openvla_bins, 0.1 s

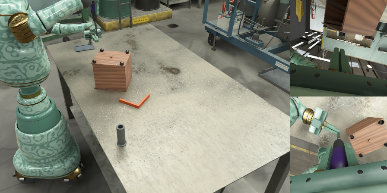R -309 -515 1616, 0 81 59, 90 25 -35, 30. L -316 -367 1728, 39 57 -72, 92 -24 31, 3. Base. Camera 1711, -1 -80 -59

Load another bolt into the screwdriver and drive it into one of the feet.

128 128 128 128 128 128 0 128 126 127 128 128 128 13 128 128 128
